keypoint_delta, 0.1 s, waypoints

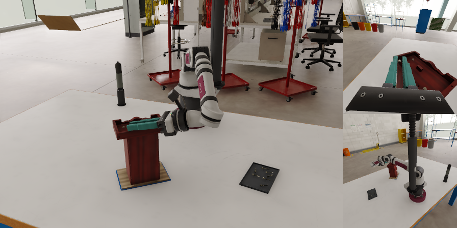R -127 424 859, -95 21 22, 23 4 97, 12. Camera 649, -1 41 91, 100 2 0

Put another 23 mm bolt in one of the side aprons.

R506483499500502499499502499
